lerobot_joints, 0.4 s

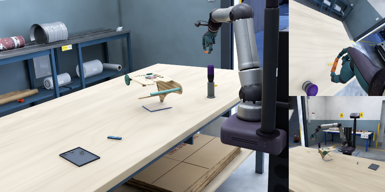R joints 41 20 -5 74 5 49 -6, 488 -393 250, 0 1 -100, 75 -67 -1, 36, tips 15 13 119, 15 83 120, 7 45 63, -10 43 56, -22 41 51. Torso joints 497. Base. Camera -509 1482 622, 59 -75 -28, -79 -60 -6
{"j1.pos": 41.2, "j2.pos": 20.0, "j3.pos": -4.9, "j4.pos": 74.0, "j5.pos": 5.0, "j6.pos": 49.2, "j7.pos": -5.6, "grip.pos": 38, "thumb_x.pos": 14.9, "thumb_y.pos": 12.9, "thumb_z.pos": 119.1, "index_x.pos": 15.2, "index_y.pos": 82.8, "index_z.pos": 120.3, "middle_x.pos": 6.7, "middle_y.pos": 45.1, "middle_z.pos": 62.6, "ring_x.pos": -9.9, "ring_y.pos": 43.3, "ring_z.pos": 55.7, "little_x.pos": -21.5, "little_y.pos": 41.4, "little_z.pos": 51.1, "t1.pos": 497.2, "forward.pos": 0.0, "left.pos": 0.0, "turn_left.pos": 0.0}

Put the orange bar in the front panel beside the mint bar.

{"j1.pos": 43.2, "j2.pos": 17.5, "j3.pos": 4.9, "j4.pos": 68.4, "j5.pos": 15.0, "j6.pos": 61.1, "j7.pos": -27.5, "grip.pos": 22, "thumb_x.pos": 15.2, "thumb_y.pos": 14.4, "thumb_z.pos": 119.2, "index_x.pos": 15.9, "index_y.pos": 77.9, "index_z.pos": 119.6, "middle_x.pos": 6.7, "middle_y.pos": 44.9, "middle_z.pos": 63.2, "ring_x.pos": -10.3, "ring_y.pos": 43.0, "ring_z.pos": 55.6, "little_x.pos": -20.9, "little_y.pos": 40.7, "little_z.pos": 51.5, "t1.pos": 497.2, "forward.pos": -0.1, "left.pos": 0.2, "turn_left.pos": 0.0}
